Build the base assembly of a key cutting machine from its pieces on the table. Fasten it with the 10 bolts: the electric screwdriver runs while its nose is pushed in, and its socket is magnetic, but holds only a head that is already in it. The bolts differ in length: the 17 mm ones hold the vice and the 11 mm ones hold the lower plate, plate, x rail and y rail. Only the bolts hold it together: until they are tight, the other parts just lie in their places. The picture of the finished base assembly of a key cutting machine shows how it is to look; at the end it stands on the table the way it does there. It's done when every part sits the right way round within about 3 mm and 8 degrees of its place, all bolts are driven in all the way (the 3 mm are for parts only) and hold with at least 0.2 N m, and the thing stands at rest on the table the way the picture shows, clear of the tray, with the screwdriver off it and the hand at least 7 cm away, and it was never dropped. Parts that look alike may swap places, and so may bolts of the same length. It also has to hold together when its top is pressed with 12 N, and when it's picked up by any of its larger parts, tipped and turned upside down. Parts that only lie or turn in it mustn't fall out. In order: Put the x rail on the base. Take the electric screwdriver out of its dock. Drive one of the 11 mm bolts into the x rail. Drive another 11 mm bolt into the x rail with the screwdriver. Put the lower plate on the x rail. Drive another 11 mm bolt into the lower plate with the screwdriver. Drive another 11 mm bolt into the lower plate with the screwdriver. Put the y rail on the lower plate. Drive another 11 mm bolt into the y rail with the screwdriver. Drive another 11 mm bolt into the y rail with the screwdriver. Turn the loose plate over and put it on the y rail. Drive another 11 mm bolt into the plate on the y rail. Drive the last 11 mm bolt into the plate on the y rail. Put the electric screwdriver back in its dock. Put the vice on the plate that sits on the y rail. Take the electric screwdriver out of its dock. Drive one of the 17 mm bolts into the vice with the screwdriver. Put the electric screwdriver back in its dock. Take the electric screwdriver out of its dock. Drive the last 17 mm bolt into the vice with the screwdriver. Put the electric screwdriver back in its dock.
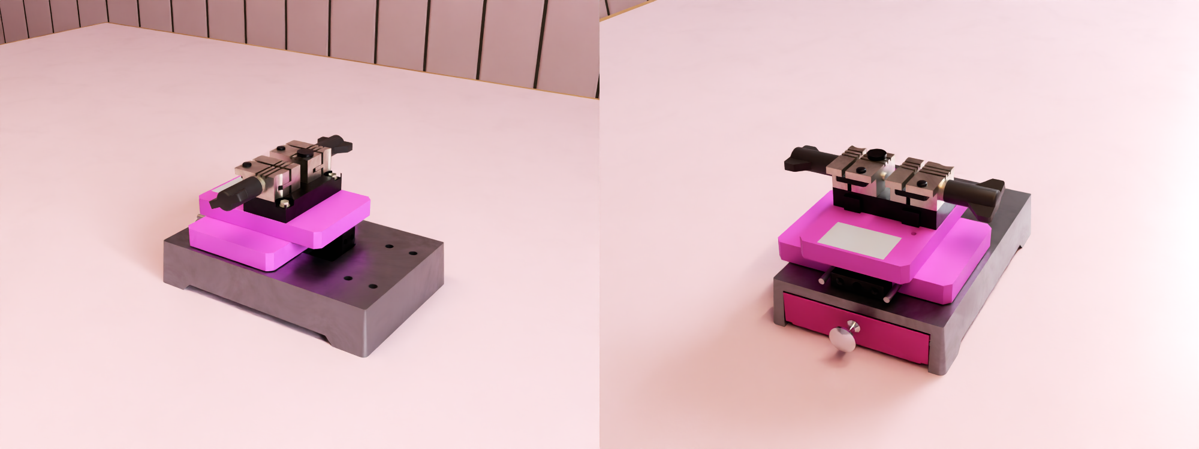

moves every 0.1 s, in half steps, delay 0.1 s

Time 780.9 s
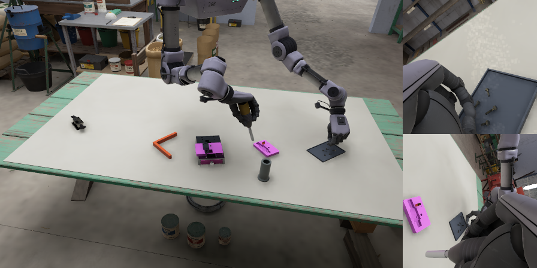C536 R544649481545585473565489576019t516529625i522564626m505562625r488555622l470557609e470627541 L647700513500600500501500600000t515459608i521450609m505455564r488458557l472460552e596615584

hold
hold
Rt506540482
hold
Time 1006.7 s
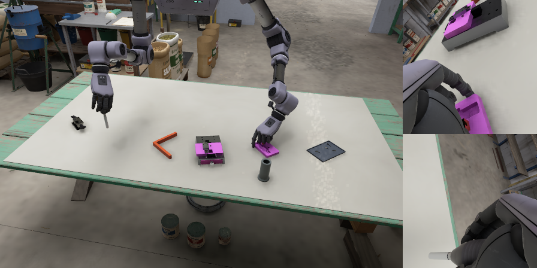C536 R401652505469595500548515414024t514525624i522564625m505564625r488559622l469559609e428628595 L571705520499600501582500557043t514493626i524414627m505456566r488459558l473462554e590609596

Lt503472496r500499498l500499498
Rt505539484 Li498528495m500499498
Lr500499499l500499499
Lr500499499l500499499
L499496502i498528496
L499488502r500499500l500499499
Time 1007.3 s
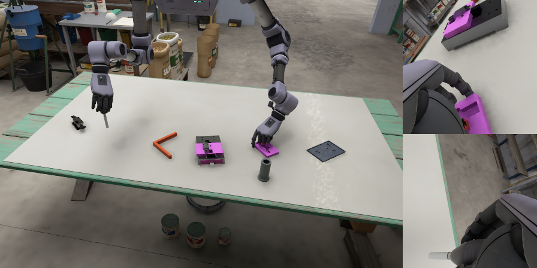C536 R401652505469595500548515414024t515525624i522564625m505564625r488559622l469559609e428628595 L571705520499600501582500557043t514493625i524414626m505455563r488458556l472461552e590609596

L497476505498500499500
L496466507t505472497
L493454514
L493450514
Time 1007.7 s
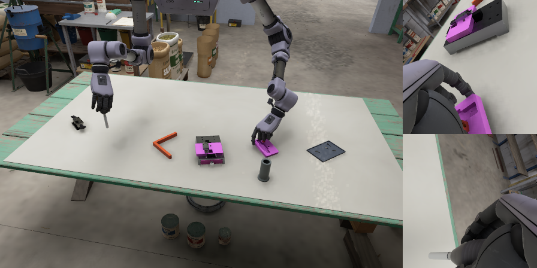C536 R401652505469595500548515414024t515525624i522564625m505564625r488559622l469559609e428628595 L570701521500600500582500557043t513493625i524414626m505455563r488457556l472460551e593606598

L491450516
Rt504539484 L490452517
L488452517
L489456515
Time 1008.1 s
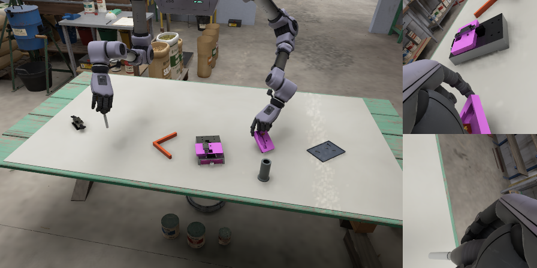C536 R401652505469595500548515414024t515525624i522564625m505564625r488559622l469559609e428628595 L569690524500600500582500557043t514493625i524414626m505455563r488457556l472460551e600597602

L494470510
L499480502
L504490491t504472497
L510496481
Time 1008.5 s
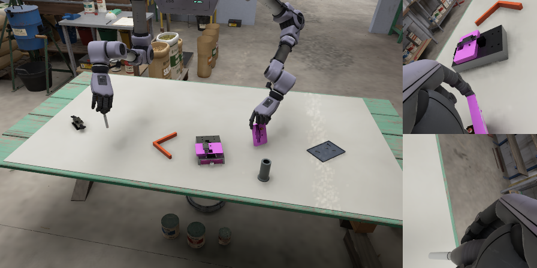C536 R401652505469595500548515414024t515525624i522564625m505564625r488559622l469559609e428628595 L567684527500600500582500557043t514493625i524414626m505455563r488457556l472460551e606590603

L516500472
L517502467
L519504467
L519506467
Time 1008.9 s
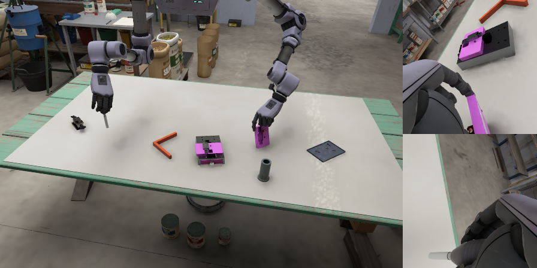C536 R401652505469595500548515414024t515525624i522564625m505564625r488559622l469559609e428628595 L570684522500600500582500557043t515493625i524414626m505455563r488457556l472460551e606591599

L517510467
L516512472
L515516474
L514522472i498526496
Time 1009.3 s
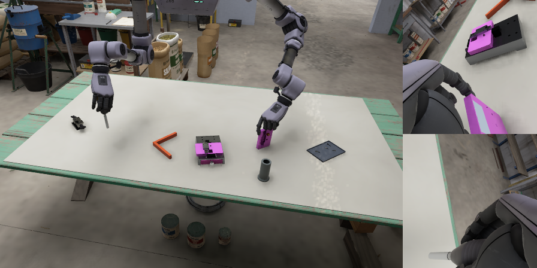C536 R402652505469595500548515414024t515525624i522564625m505564625r488559622l469559609e428628595 L574684515500600500582500557044t515494625i524415626m505455563r488457556l472460551e606593594

L513526476
L512530481
L511534485t506470497
L509536488
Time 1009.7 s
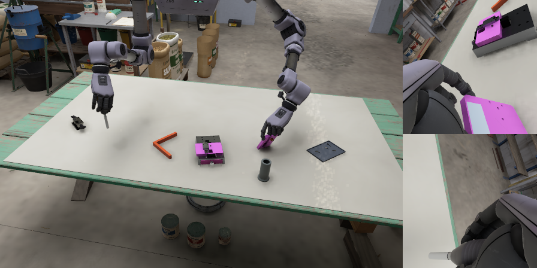C536 R402652505469595500548515414024t515525624i522564625m505564625r488559622l469559609e428628595 L578687508500600499582500557043t513494625i524415626m505455563r488457556l472460551e604597589

L506538488t508471497
L502542491
L499544496
L498544500t509470497
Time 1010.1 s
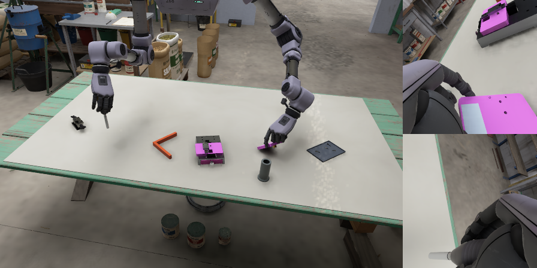C536 R402652504469595499548515414024t515525624i522564625m505564625r488559622l469559609e428628595 L581692502500600499582500557043t512494625i524415626m505455563r488457556l472460551e598604584

L500542498
L503532493
L501524496t504470497
L498516500
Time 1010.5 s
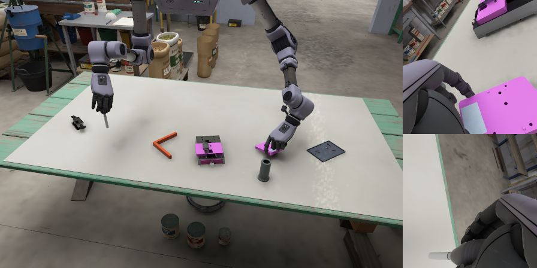C536 R402652505469595500548515414024t515525624i522564625m505564625r488559622l469559609e428628595 L581700500500600500582500557044t516494625i524415626m505455563r488457556l472460551e593609580

L498508500
hold
hold
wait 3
L499506502t502483499i498514499
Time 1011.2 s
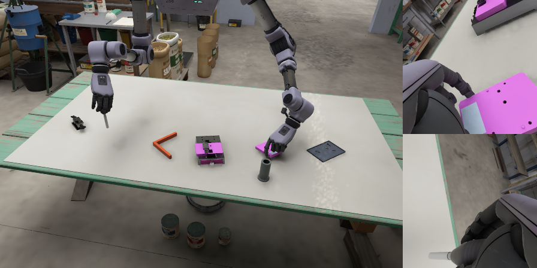C536 R402652505469595500548515414024t515525624i522564625m505564625r488559622l469559609e428628595 L582702500500600500582500557044t515494625i524415626m505455563r488457556l472460551e591610578

Lt500498500i500501500
Lt500501500i500499500
hold
Lt500501500i500500501
Li500499500
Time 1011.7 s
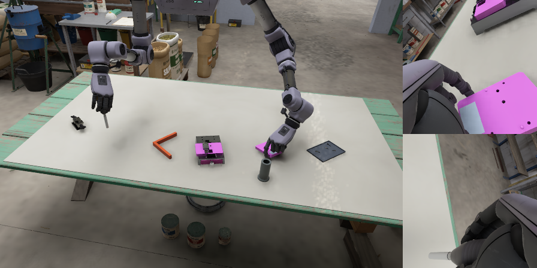C536 R401652505469595500548515414024t515525624i522564625m505564625r488559622l469559609e428628595 L581702500500600500582500557047t515496625i524413626m505455563r488457556l472460551e591610578

Lt500504501i500496500
Lt501510500i501490500m500501505r500502504l500502504
Lt500509500i501491500m500500506r500503506l500501504
Lt500504499m500500506r500503507l500501504
L500498500t500500499m500500506r500501506l500501505
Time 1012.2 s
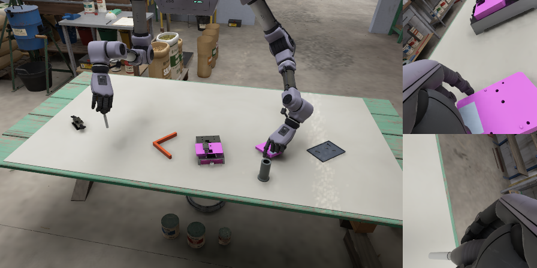C536 R401652505469595500548515414024t515525624i522564625m505564625r488559622l469559609e428628595 L581703500500600500582500557060t515505625i525404626m505456567r488459559l473461554e591610579

L500490500m500501505r500500504
L502478500m500501504l500501504
L502464500r500500501
L500456498r500500501
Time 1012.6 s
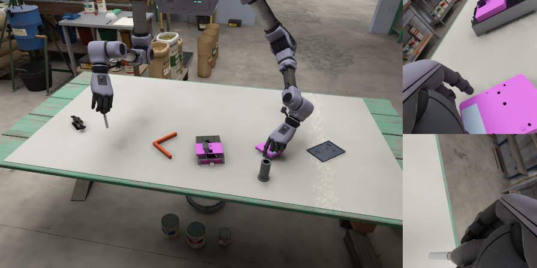C536 R401652505469595500548515414024t515525624i522564625m505564625r488559622l469559609e428628595 L582700500500600500582500557060t515505624i525403626m505456573r489460565l473462559e593609580

L500456498
L500462498
L500472498
L500482498
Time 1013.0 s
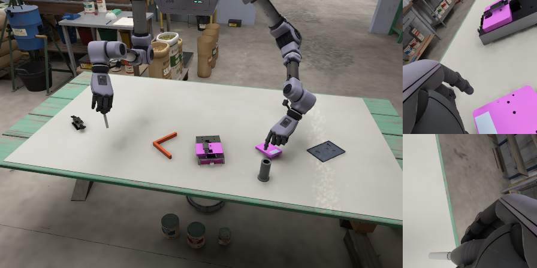C536 R401652505469595500548515414024t515525624i522564625m505564625r488559622l469559609e428628595 L582691500501600500582500557060t515505624i525403626m505457574r489460566l473462560e599603582

hold
hold
hold
hold
hold
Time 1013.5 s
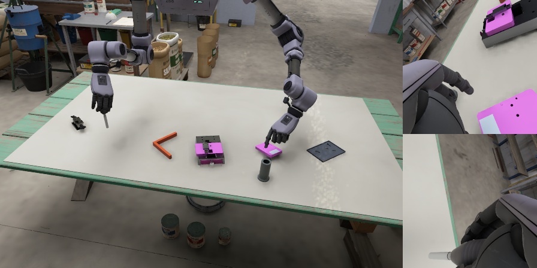C536 R401652505469595500548515414024t515525624i522564625m505564625r488559622l469559609e428628595 L582689500500600500582500557060t515505624i525403626m505457574r489460566l473462560e601602582

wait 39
Lt500501500i500498499m500500508
Lt500504500i500495499m500492528
Lt500506499i501493499m500465546
Lt500506499i501494499m500443541
Lm500453523
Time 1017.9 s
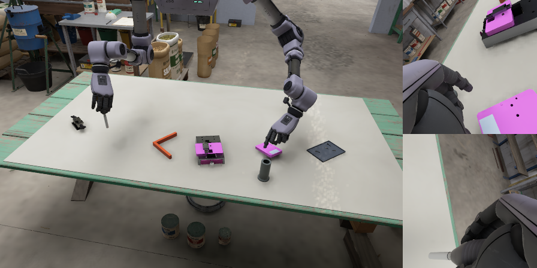C536 R401652505469595500548515414024t515525624i522564625m505564625r488559622l469559609e428628595 L582689500500600500582500557077t515509624i526396625m505439614r489460566l473462560e601602582

Lm500471504
Lm500486500
Lm500492499
hold
